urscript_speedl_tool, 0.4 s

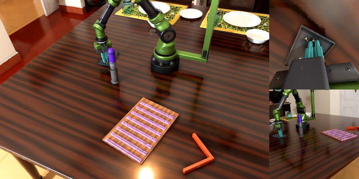R -216 802 1151, 3 100 -5, -91 0 -42, 5. Camera 819, -3 68 74, 100 4 0

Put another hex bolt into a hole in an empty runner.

speedl(in_tool([0.000, 0.000, -0.010, 0.00, 0.00, 0.00]), a=5)
rq_move(242)
